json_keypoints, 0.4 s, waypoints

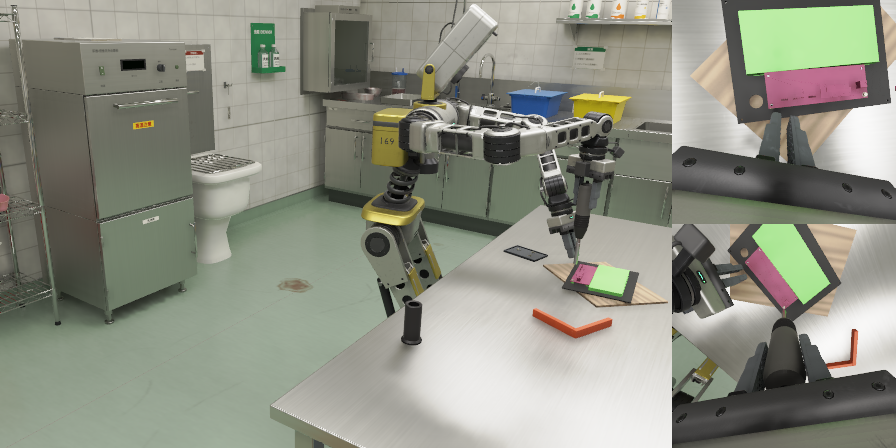R 520 -185 1009, 0 0 -100, 81 -59 0, 38. L 516 -54 814, 37 -21 -90, -48 -88 1, 10. Base. Camera 437 -1879 1443, -33 89 -31, 93 36 2
{"right": {"points": [519.9, -184.8, 1129.3, 496.9, -168.0, 1009.2, 543.3, -202.0, 1009.3]}, "left": {"points": [471.6, -28.6, 922.3, 508.9, -67.1, 813.9, 523.1, -41.2, 813.6]}, "base": [0.0, 0.0, 0.000]}

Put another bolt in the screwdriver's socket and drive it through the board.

{"right": {"points": [519.7, -184.8, 1130.0, 500.9, -171.0, 1009.9, 539.3, -199.1, 1010.1]}, "left": {"points": [388.6, 7.9, 924.6, 384.3, -6.5, 804.7, 397.4, 20.2, 804.7]}, "base": [0.0, -0.1, 0.000]}
